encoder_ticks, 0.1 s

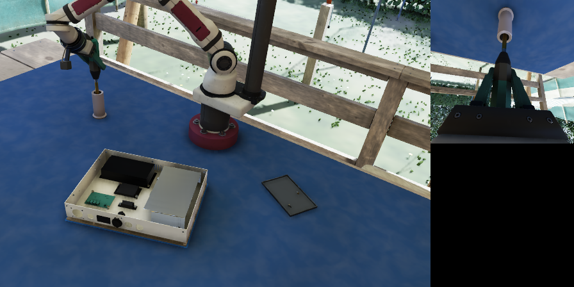R joints 49 39 85 -64 96 102, 150 -383 191, -63 -15 -76, 24 -97 0, 34. Camera 969 546 768, -71 -39 -58, -54 84 9
2605,2487,3013,1319,3141,3211,34

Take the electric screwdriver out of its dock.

2605,2459,2982,1291,3209,3145,0
